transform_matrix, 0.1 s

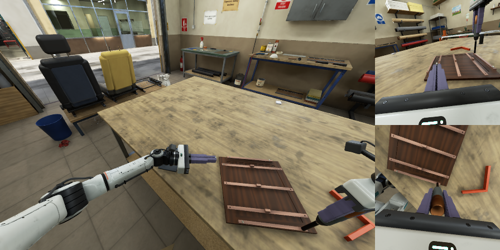R 345 -354 921, 1 0 -100, 25 -97 0, 30. L 529 -30 843, 24 -96 -11, -97 -25 0, 2. Base. Camera 153 18 1334, 77 15 -62, 20 -98 0
right matrix: 0.969 0.247 0.010 0.345 0.247 -0.969 0.004 -0.354 0.011 -0.001 -1.000 0.921; gripper: 0.030
left matrix: 0.031 -0.969 0.243 0.529 -0.107 -0.245 -0.963 -0.030 0.994 0.004 -0.111 0.843; gripper: 0.002
base: 0.000 0.000 0.000

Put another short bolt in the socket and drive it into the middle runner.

right matrix: 0.969 0.247 0.003 0.344 0.247 -0.969 0.006 -0.356 0.004 -0.006 -1.000 0.914; gripper: 0.000
left matrix: 0.032 -0.969 0.243 0.530 -0.108 -0.246 -0.963 -0.031 0.994 0.005 -0.113 0.842; gripper: 0.000
